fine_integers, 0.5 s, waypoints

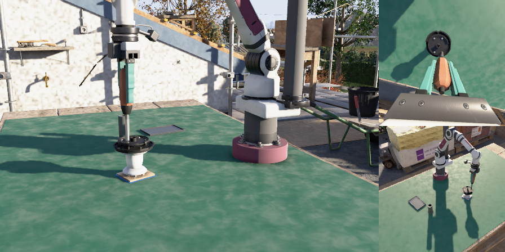R 423 58 221, 2 0 -100, -25 97 -1, 29. Camera 615 1044 391, -33 -91 -24, -94 34 -1
42289,5769,22071,-3995,30937,-89,2863

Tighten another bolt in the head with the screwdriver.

42195,5747,21697,-3998,30944,-84,0
